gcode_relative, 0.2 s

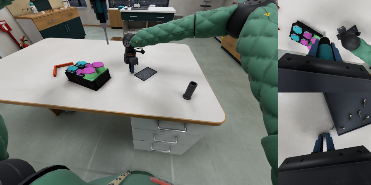R 772 140 12, 0 0 -100, -75 -66 0, 11. L 784 285 334, 0 -1 -100, 1 -100 1, 36. Base. Camera 144 13 444, 69 8 -72, 12 -99 0

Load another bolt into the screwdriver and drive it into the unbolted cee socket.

T1 G91 G1 X0.1 Y0.6 Z-0.7
T2 G91 G1 X0.0 Y0.0 Z0.0 A0.0 B0.0 C0.0 S30.0
